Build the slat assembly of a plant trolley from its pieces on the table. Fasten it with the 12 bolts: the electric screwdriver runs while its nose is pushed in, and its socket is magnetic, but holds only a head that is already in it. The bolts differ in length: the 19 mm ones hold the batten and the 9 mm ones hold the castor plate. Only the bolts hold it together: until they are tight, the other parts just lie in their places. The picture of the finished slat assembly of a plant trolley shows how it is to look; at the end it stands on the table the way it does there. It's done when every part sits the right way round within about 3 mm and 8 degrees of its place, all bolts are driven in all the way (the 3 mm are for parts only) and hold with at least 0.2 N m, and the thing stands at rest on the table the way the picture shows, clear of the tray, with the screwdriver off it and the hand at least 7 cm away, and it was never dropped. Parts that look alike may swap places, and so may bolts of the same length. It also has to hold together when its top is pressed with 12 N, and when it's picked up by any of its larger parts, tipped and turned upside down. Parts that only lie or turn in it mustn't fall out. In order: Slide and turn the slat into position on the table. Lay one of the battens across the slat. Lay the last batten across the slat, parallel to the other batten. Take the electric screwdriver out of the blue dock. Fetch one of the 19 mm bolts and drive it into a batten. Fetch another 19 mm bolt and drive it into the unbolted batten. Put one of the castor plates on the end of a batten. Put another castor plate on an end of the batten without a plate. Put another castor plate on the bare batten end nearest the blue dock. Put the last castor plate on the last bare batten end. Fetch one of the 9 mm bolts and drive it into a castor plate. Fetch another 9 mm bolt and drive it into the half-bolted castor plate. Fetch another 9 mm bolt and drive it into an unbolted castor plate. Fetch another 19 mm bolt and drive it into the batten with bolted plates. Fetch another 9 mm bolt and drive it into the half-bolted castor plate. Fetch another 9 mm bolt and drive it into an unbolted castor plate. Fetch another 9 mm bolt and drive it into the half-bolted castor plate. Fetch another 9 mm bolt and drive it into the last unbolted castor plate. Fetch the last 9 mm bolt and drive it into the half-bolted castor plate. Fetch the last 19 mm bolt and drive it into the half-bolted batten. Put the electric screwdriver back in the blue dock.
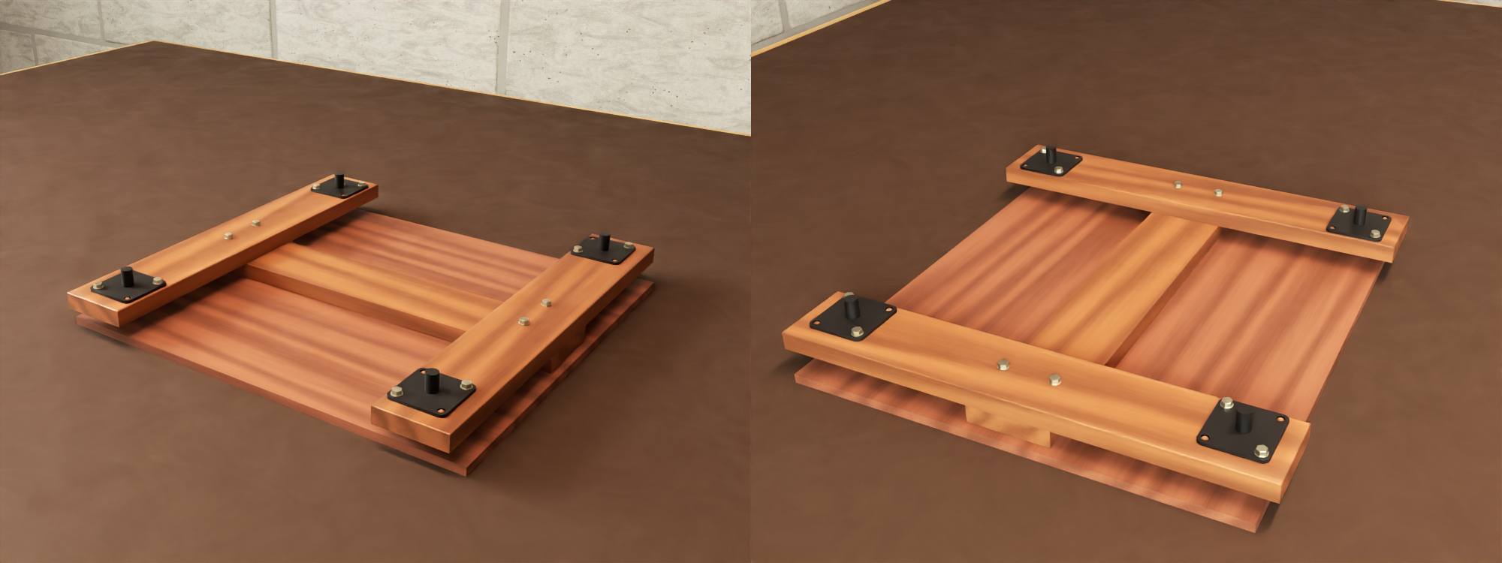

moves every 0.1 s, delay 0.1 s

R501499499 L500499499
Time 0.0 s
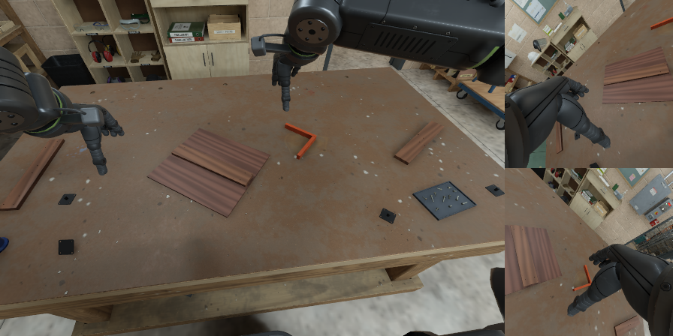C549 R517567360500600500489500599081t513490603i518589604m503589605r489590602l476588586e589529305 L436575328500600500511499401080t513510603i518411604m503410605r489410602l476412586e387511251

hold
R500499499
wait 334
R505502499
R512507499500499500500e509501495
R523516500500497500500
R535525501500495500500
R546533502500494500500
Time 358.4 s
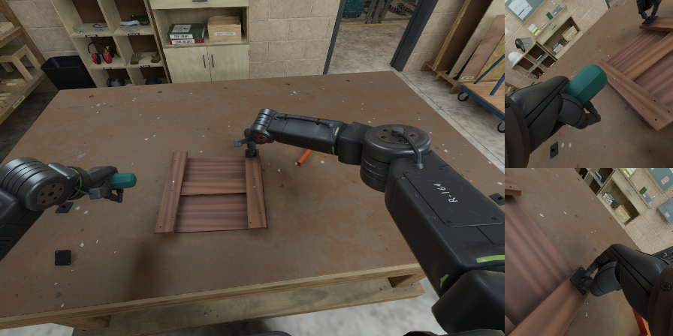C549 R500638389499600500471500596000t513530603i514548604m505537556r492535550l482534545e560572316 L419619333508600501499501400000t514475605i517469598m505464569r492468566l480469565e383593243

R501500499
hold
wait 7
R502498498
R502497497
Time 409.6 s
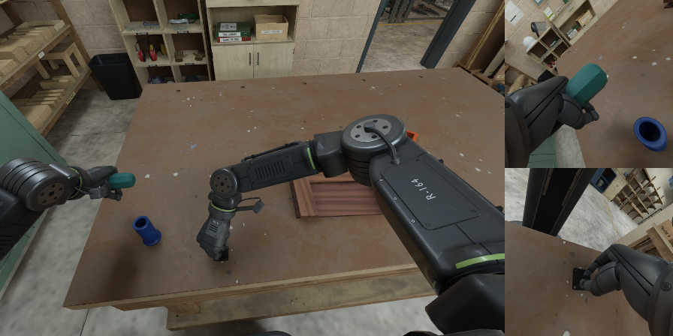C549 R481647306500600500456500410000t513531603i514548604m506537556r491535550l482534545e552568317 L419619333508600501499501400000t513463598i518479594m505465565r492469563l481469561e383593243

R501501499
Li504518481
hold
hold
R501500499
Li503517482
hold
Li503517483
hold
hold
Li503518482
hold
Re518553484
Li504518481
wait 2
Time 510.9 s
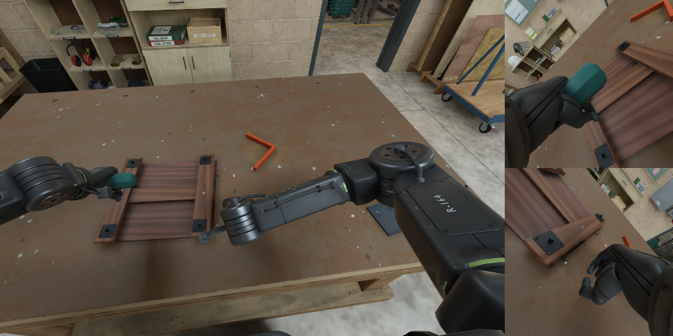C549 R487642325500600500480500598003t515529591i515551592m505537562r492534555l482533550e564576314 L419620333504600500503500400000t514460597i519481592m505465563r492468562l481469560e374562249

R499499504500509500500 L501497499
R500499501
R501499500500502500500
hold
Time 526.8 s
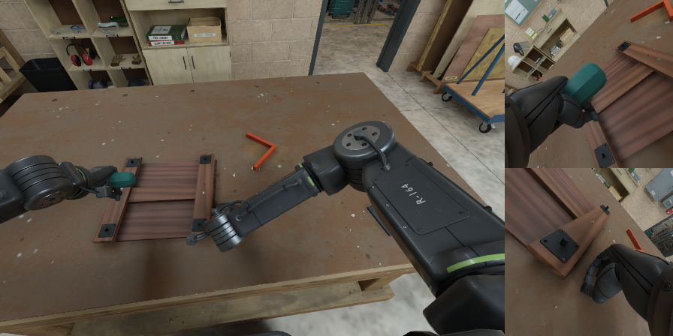C549 R482652327500600500487500599000t515534589i516545590m505536557r492534551l482533547e550571316 L419620333504600500503500400000t513460597i519481592m505465563r492468562l481469560e374561249

R501501499m500500498r500500498l500500498
Ri501496499m500500498r500500498
R501501499t501503499m500501498r500501498l500501498
Li503515484
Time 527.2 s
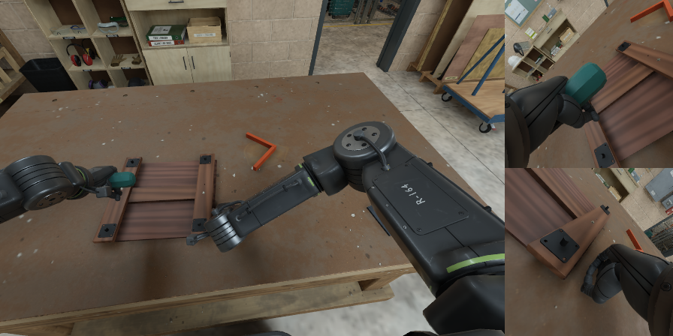C549 R482652327500600500487500599000t515534589i516545590m505537554r492534549l482533545e550571316 L419620333504600500503500400000t513460597i519481592m505465563r492468562l481469560e374562249

R501501499t500504499m500501499
Rr499501499l500501499
R501500499
Ri500496498
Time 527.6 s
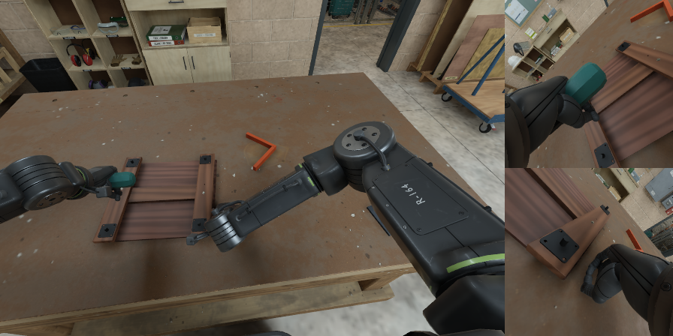C549 R482652327500600500487500599000t515534589i516545591m505538553r492535548l482535543e550571317 L419620333504600500503500400000t513460597i519481592m505465563r492468562l481469560e374562249

Rt501504498r500501499
hold
hold
hold
Li503515485
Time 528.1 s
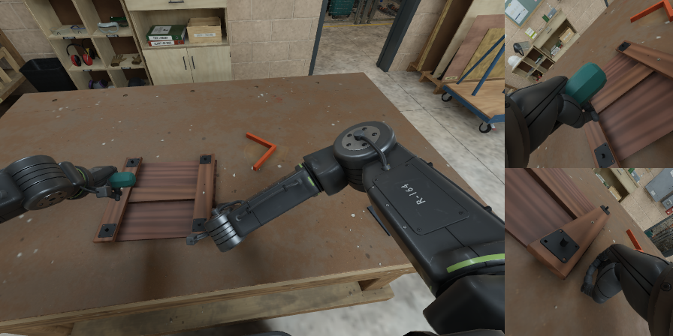C549 R482652327500600500487500599000t515534589i516545591m505538553r492536547l482535543e550571316 L419620333504600500503500400000t513460597i519481591m505465563r492468562l481469560e374562249

Re528555480
hold
R505500501t501503499i501497499 Li504517482
R506498501t500502499 Li504517481
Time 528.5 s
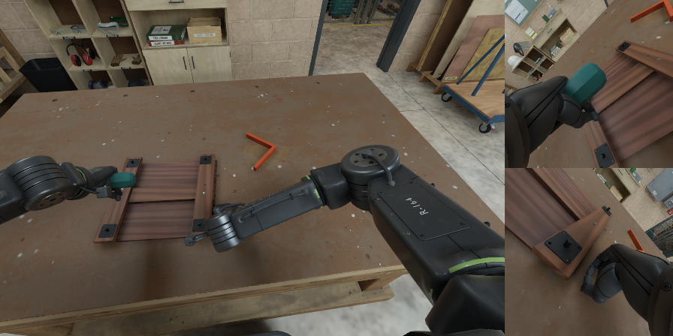C549 R481652326500600500487500599000t515534589i516545591m505538553r492536547l482535543e555581313 L419620333504600500503500400000t513460597i518480593m505465563r492468562l481469560e374562249

R502495500i500498499m500500501r500500501l500500501e501497501
R500492499e498489505
R500488499m500500502r500500502l500499501e496483508 Li504515484
R501486499l501499501e497482508 Li503515484
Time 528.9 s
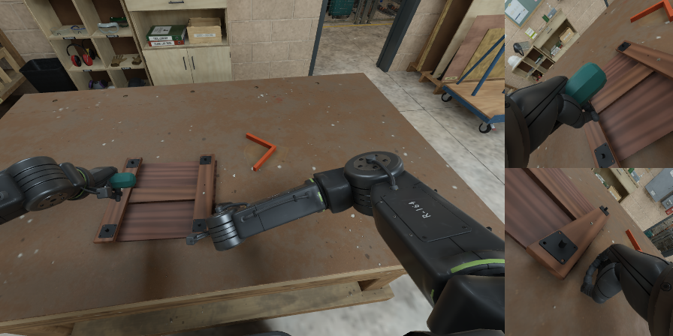C549 R482651327500600500487500599000t515534590i516545591m505538554r492536548l481535544e557584312 L419620333504600500503500400000t513460597i519481591m505465563r492468562l481469560e374562249

R502485499e497481507
R502485499m500500501
R501489499r500499501l500500501e498486504
Lt506486494
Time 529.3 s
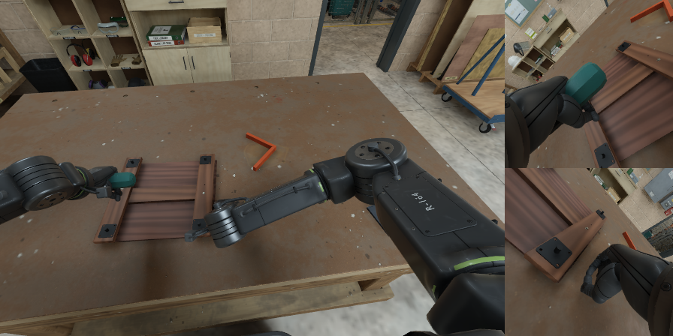C549 R482647327500600500487500599000t515534590i516545591m505538555r492536549l482534544e556578314 L419620333504600500503500400000t513460597i519481592m505465563r492468562l481469560e374562249

hold
Rm500499501
hold
Li503515485
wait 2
Li504517482
Li504517481
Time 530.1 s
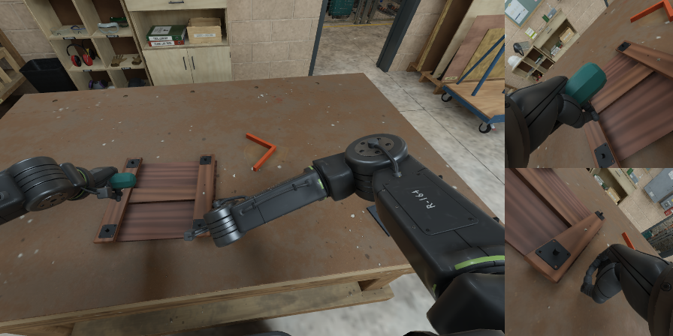C549 R482646327500600500487500599000t515534590i516545591m506536556r492535550l482534545e556576315 L419620333504600500503500400000t514460597i519481591m505465563r492468562l481469560e374562249

hold
hold
Li503515484
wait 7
Rt500502499
Li503515485
hold
hold
Li504517482
hold
hold
hold
hold
Li504516483
hold
hold
hold
hold
hold
hold
Li503515484
hold
hold
R503496499500499500500
R505491498500496500500e505488504
R510488496500492500500e510479506
R516488494500487500500
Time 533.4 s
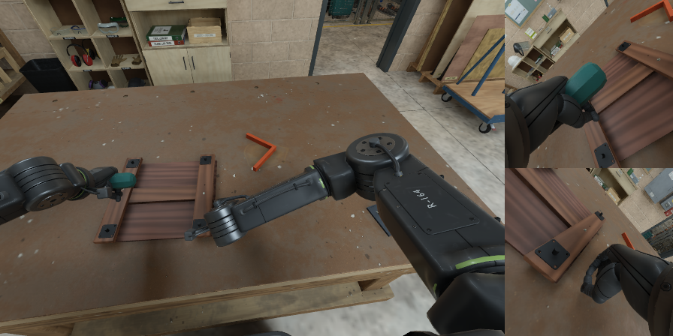C549 R482645327500600500486500599000t515534590i516545591m506536556r492535550l482534545e557575315 L419620333504600500503500400000t514460597i519481592m505465563r492468562l481469560e374562249

R521490493500484500500e526477503
R523492492499482500500 Li503515485
R524494491499480500500
R524497491499480500500
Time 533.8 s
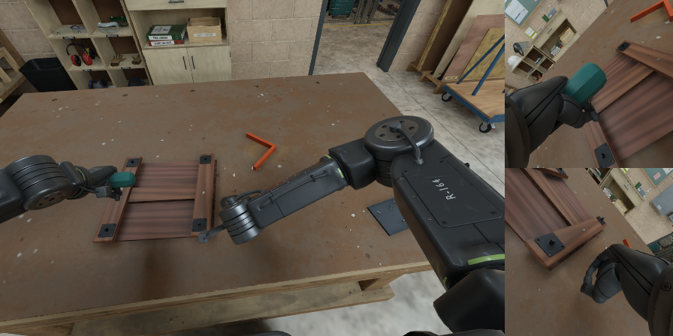C549 R487641325500600500471499596000t515534590i516545591m506536556r492535550l482534545e563567316 L419620333504600500503500400000t514460597i519481592m505465563r492468562l481469560e374561249

R524498491500480500500 Li504517482
R524500491500480500500
R524500491500480500500
R524502491500480500500
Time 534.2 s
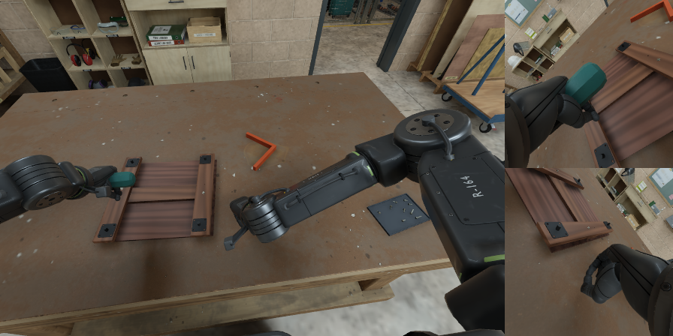C549 R494640322500600500451500587000t515534590i516545591m506536556r492535550l482534545e574564315 L419620333504600500503500400000t514460597i518480593m505465563r492468562l481469560e373561249

R524503491499480500500 Lt505486494
R523504492499481500500
R520504492499483500500t501502500 Li503516484
R516503493499486500500
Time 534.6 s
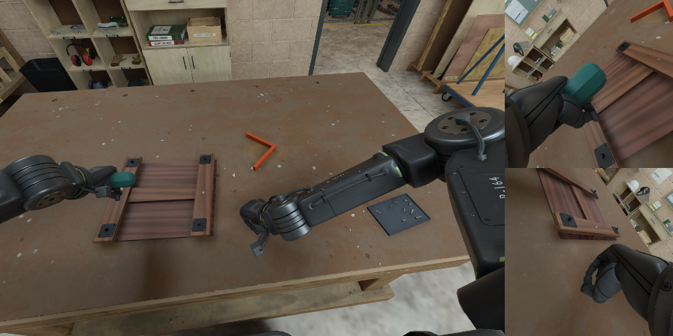C549 R501641320500600500433500575000t515534590i516545591m506536556r492535550l482534545e583561311 L418620333504600500503500400000t513460597i519481592m505465563r492468562l481469560e373561249

R511501495499491499500
R507500497499495499500t500502499 Li504517480
hold
Li504516482
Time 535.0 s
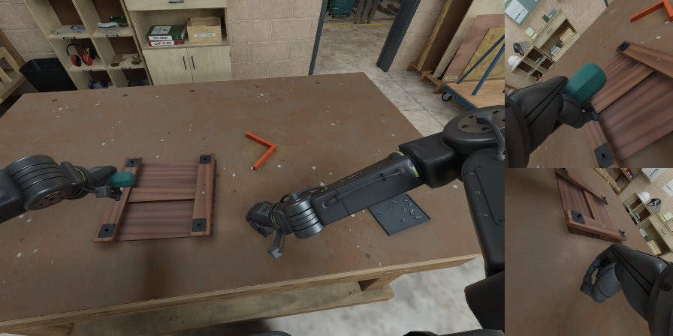C549 R505642318501600499425501566000t515534590i516545591m506536556r492535550l482534545e587559310 L418620333504600500503500400000t513460597i518481592m505465563r492468562l481469560e373561249

Li503514486
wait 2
Li504516482
L503498499
L511497500497499499500
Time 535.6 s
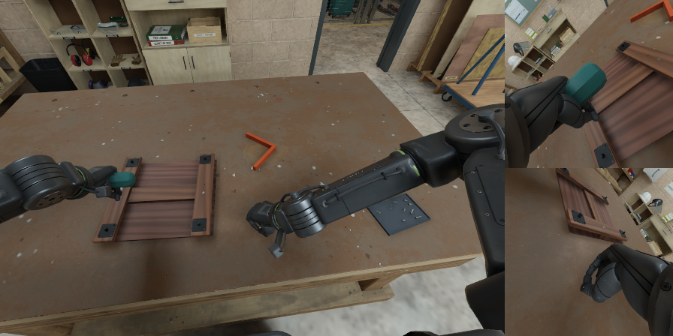C549 R506642318501600499424502565000t515534590i516545591m506536556r492535550l482534545e588558310 L418620333504600500503500400000t513460597i519481592m505465563r492468562l481469560e373561249

L523497501494497496500i503515485
R501500499 L538496503490495493500
L551497505487494490500
L562497507484493489500t506486494i504517482m500500497
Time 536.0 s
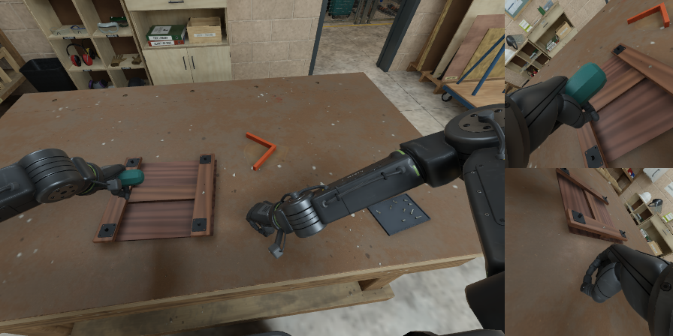C549 R506642318501600499424502565000t515534590i516545591m506536556r492535550l482534545e588558310 L426619334509599494507493400000t513460597i518480593m505465563r492468562l481469560e375562253

L569497507483493488500i504517481e527508555
L571497507482492487500
L571497506482492487500
L571499508481491486500i504515484
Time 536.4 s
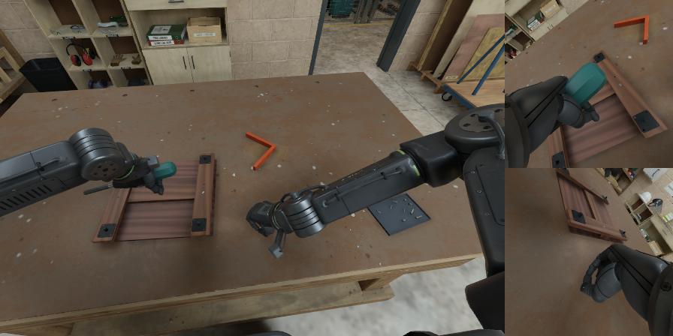C549 R505642318501600499424502565000t515534590i516545591m506536556r492535550l482534545e587558309 L447619335524594476512473405000t513460597i519481592m505465563r492468562l481469560e382565269

L571502510481491486500e542505548
L571507511481491486500i503515485e545503546
L570509511481491486500i503515484
L569511512481491486500
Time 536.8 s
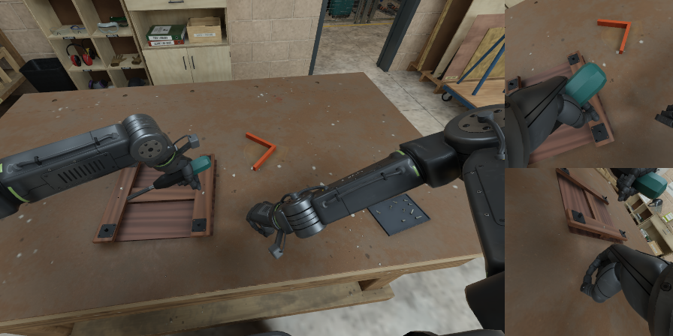C549 R505642318501600499424502565000t515534590i516545591m506536556r492535550l482534545e587559309 L470621338541582460515451414000t513460597i519480593m505465563r492468562l481469560e395568284

L568511512482491486500i504517482
L568513512482491486500e555520527
L567515512482491486500
L566518512481490485500
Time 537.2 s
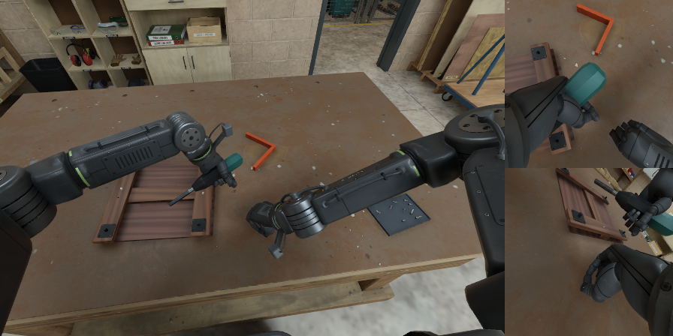C549 R505642318501600499424502565000t515534590i516545591m506536556r492535550l482534545e587559309 L492624341556565449514432428000t513460597i519480592m505465563r492468562l481469560e411573295

L565520512482490486500
L562521512483490486500
L556520511485491488500i504516483
L545517508488493490500
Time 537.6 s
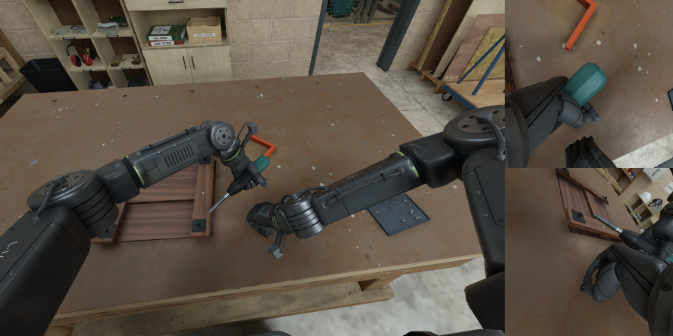C549 R505643318501600499424502565000t515534590i516545591m506536556r492535550l482534545e587559309 L513630345570543443508416446000t513460597i519481592m505465563r492468562l481469560e430581300

L532513505491494493500i503515484
L518507502
hold
hold
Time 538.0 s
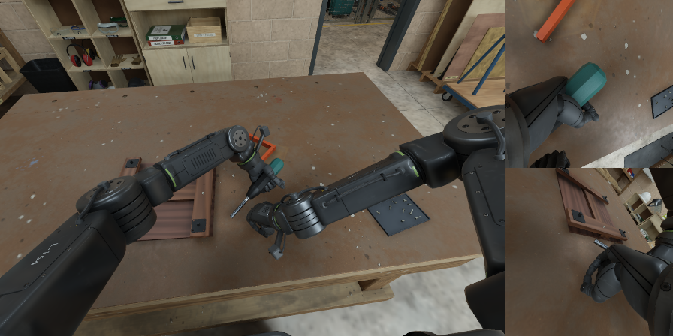C549 R505643318501600499424502565000t515534590i516545591m506536556r492535550l482534545e587559309 L523634346576531443504411455000t513460597i519481592m505465563r492468562l481469560e445585300

hold
hold
L499499499501500501500
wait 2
Li503515485
Lt506486493
hold
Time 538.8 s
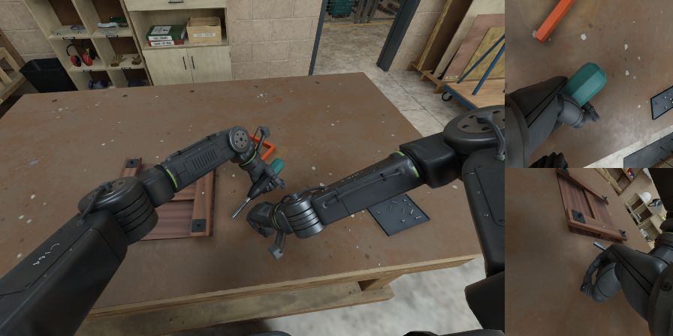C549 R505643318501600499424502565000t515534590i516545591m506536556r492535550l482534545e587559309 L524634347577532444504411455000t513460597i518481592m505465563r492468562l481469560e446585300

Lt506486494i504517482
Lt506487495
R499499498
R493494497 Lt506486494
R485488496
R475481497
R466476499 Li504516483
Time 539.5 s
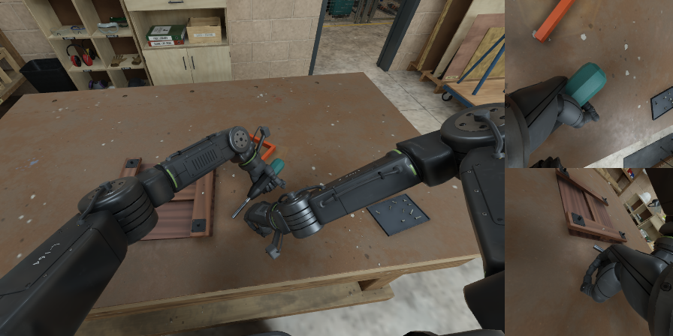C549 R503641317501600498424502565000t515534590i516545591m506536556r492535550l482534545e586558310 L524634347576532444504411455000t513460597i519481592m505465563r492468562l481469560e445585300

R459479505e463487515
R455484512 Le502497502
R455491520
R457494524
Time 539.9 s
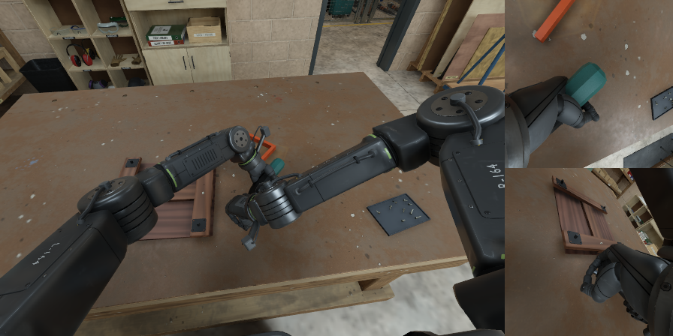C549 R491635320501600498424502565000t515534590i516545591m506536556r492535550l482534545e576554314 L524634347576532444504411455000t513460597i519481592m505465563r492468562l481469560e446585300

R463497522501500501500
R470498517 Li503516484
R481499511t499502498
hold
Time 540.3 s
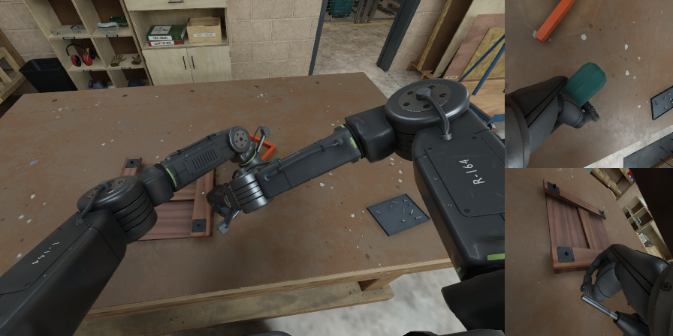C549 R480634327501600499424502565000t515534590i516545591m506536556r492535550l482534545e564553317 L524634347577532444504411455000t513460597i518480593m505465563r492468562l481469560e446585300

Li504517481
Rt500502499
hold
Li504516484
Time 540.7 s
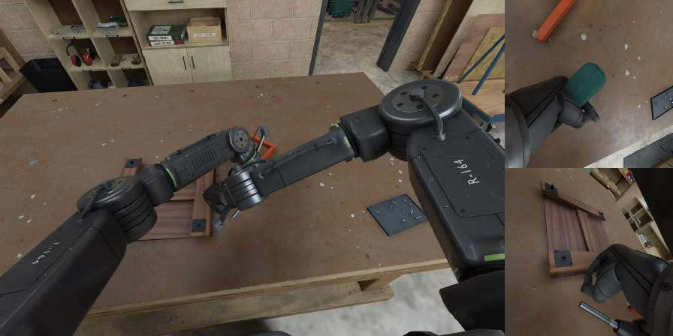C549 R478634328500600499424501565000t514534590i516545591m506536556r492535550l482534545e562554317 L524634347577532444504411455000t513460597i519481592m505465563r492468562l481469560e445585300

Li503515484
hold
Li504517481
Li504516482
Li504516483
R502502497 Li503515484
R506507494e503503500
R512513490 Le503498501
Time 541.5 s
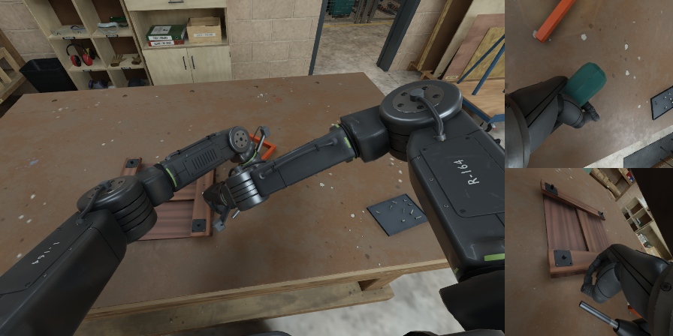C549 R478635328500600499424501565000t514534590i516545591m506536556r492535550l482534545e563554317 L524634347577532444504411455000t513460597i519481592m505465563r492468562l481469560e446585300

R517519486 Li504516483
R519519486
R517514491
R512508496
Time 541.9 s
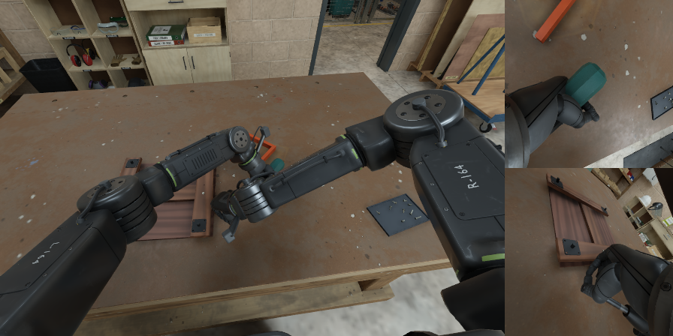C549 R483640324500600499424501565000t514534590i516545591m506536556r492535550l482534545e566557317 L524634347577532444504411455000t513460597i519481592m505465563r492468562l481469560e445585300

R507503499
hold
R501499499
Li503515484
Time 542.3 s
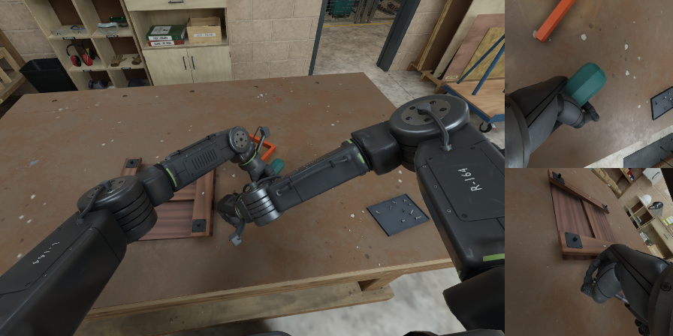C549 R486642324500600499424501565000t514534590i516545591m506536556r492535550l482534545e568559316 L524634347577532444504411455000t513460597i519481592m505465563r492468562l481469560e446585300

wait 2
Rt501504498i501496498
R500499500t501507496i501493496
R500499501t502511494i502490494m500501499r500501499l500500499 Li503515484
R501498502m500501498r500501498
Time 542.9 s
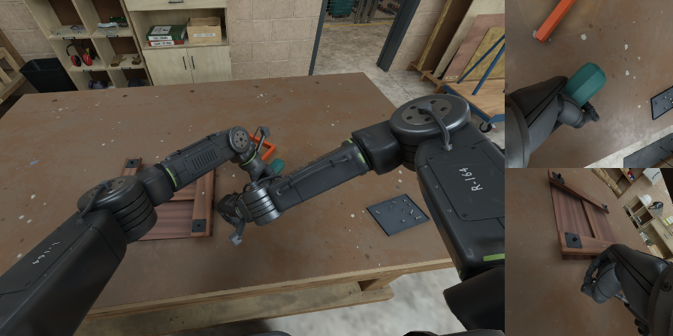C549 R486641324500600499424501565000t514534590i516545591m506536556r492535550l482534545e569559316 L524634347577532444504411455000t513460597i519481592m505465563r492468562l481469560e446585300

R502498502500500499500l500501498
R502498501502500498500m500500498r500501498
R502499501504500496500
R501498502508500494500i502489493m500500499
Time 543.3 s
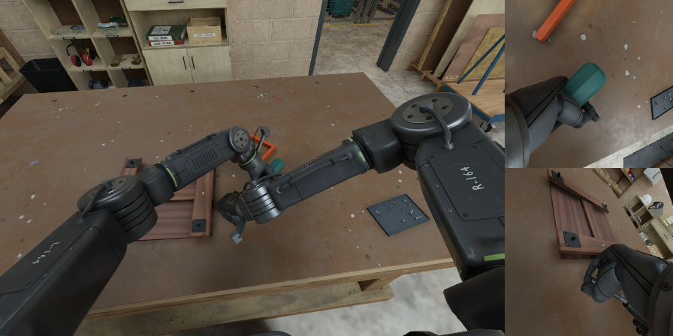C549 R486641325502600500424501565000t515534590i516545591m506537554r492536548l482535543e569558316 L524634347576532444504411455000t513460597i519481592m505465563r492468562l481469560e446585300

R501498502510500492500
R501497502509500493500
R502498502506500494500t501511493i502490493 Li503515485
R503498502
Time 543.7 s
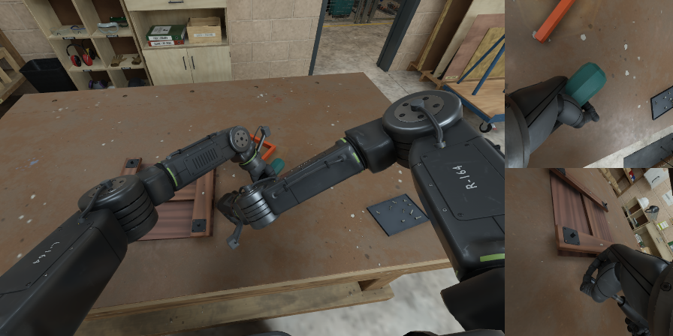C549 R487641326509599509424501565000t516534590i516544591m506537553r492536547l482535543e566558317 L524634347576532444504411455000t513460597i519481591m505465563r492468562l481469560e446585300

R503498503
R504498503 Li504517482
R504498503
R504499502
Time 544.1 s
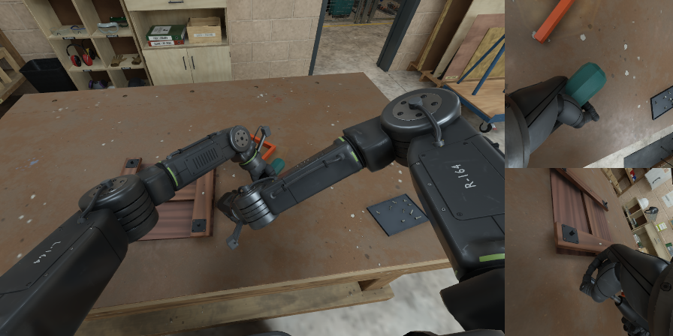C549 R488641327511599510424502565000t516534590i516544591m506537553r492536547l482535543e565557317 L524634347576532444504411455000t513460597i518480593m505465563r492468562l481469560e446585300

Ri502491494 L498500498
hold
hold
Li503516483
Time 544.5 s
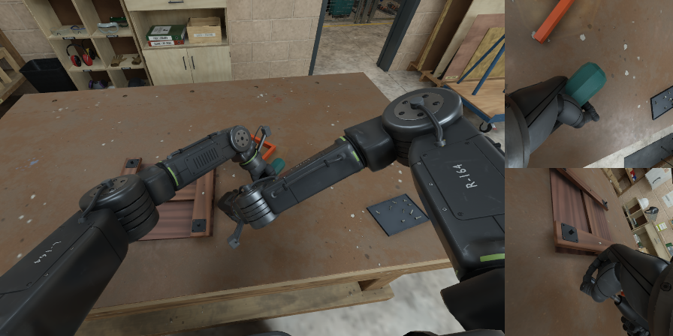C549 R488641327511599510424502565000t516535590i516544591m506537553r492536547l482535543e565557317 L524634347576532443504411455000t514460597i519481592m505465563r492468562l481469560e446584300

hold
hold
hold
hold
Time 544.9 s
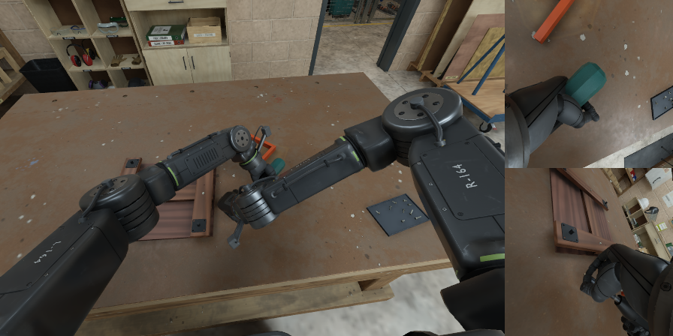C549 R488641327511599510424502565000t516535590i516544591m506537553r492536547l482535543e565557317 L524634347576532443504411455000t514460597i518481592m505465563r492468562l481469560e446584300

hold
hold
hold
Li503515484
